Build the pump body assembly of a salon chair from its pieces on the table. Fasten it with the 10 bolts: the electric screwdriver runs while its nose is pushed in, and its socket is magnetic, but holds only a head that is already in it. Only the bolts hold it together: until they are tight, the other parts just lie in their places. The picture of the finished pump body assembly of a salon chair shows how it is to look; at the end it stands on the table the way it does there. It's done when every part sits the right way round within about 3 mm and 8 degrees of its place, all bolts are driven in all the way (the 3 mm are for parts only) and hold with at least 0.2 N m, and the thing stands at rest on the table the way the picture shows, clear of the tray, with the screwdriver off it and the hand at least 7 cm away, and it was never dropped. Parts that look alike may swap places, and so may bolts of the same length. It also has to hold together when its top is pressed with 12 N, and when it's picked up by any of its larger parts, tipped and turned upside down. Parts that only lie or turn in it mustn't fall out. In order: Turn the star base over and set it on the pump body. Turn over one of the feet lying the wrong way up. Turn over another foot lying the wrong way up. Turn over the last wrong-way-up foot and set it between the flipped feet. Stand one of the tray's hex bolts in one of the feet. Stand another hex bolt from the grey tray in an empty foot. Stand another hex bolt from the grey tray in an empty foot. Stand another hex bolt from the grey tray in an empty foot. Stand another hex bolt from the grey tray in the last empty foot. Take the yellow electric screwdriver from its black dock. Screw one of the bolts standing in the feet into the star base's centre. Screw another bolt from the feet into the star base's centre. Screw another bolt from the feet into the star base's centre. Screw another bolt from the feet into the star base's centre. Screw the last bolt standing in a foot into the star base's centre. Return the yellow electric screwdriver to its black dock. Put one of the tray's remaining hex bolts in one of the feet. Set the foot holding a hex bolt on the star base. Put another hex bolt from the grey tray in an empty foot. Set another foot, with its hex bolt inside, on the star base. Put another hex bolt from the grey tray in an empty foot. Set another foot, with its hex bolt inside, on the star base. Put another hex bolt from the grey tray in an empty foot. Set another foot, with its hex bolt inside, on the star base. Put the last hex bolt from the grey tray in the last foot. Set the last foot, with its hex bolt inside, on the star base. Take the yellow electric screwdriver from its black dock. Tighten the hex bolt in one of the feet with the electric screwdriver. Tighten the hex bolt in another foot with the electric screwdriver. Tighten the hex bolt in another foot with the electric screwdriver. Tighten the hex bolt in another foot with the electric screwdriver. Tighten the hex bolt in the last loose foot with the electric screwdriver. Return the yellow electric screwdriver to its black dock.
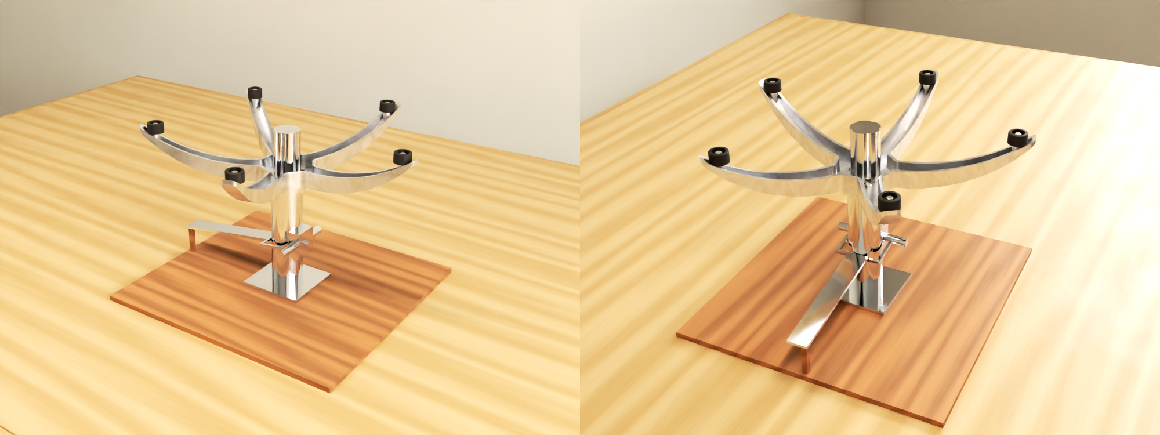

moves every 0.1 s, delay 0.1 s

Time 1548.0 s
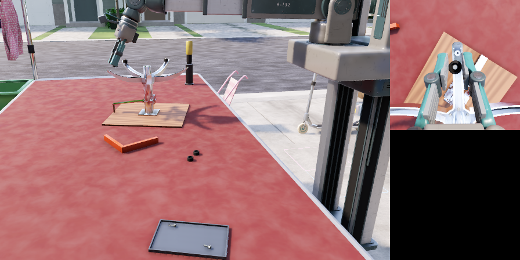C522 R427557572460589478454501589018e474508582

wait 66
R498501500
R494501499
R490502498
R488502497
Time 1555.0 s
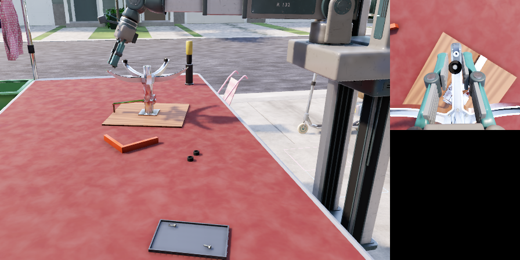C522 R426558572460589478454501589018e473509582

R490503497
R493503498
hold
hold
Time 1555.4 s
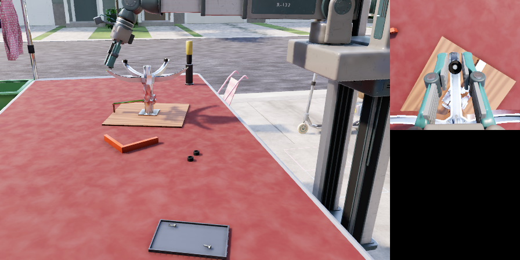C522 R423558571460589478454501589018e470509581

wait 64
R500500499
R501500498
hold
hold
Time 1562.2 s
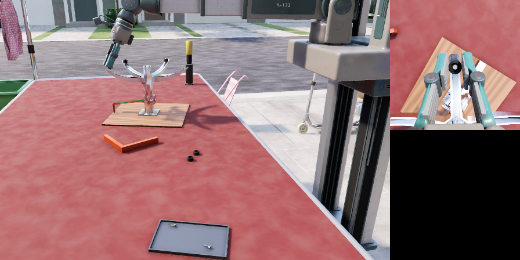C522 R423559570460589478454501589018e470510581

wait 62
R499501500
R499503500
R499504500
R500504500
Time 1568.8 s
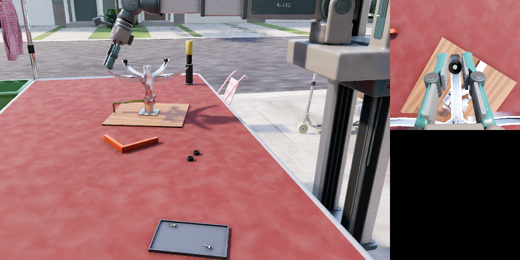C522 R422559570460589478454501589018e469510580

R500504500
R500504501
R500504501
R500504501
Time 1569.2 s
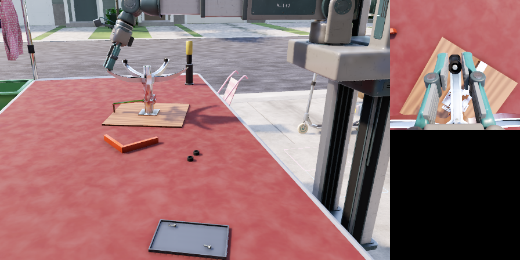C522 R422561570460589478454501589018e469511581

R500503500
R500503500
R500500500
hold
hold
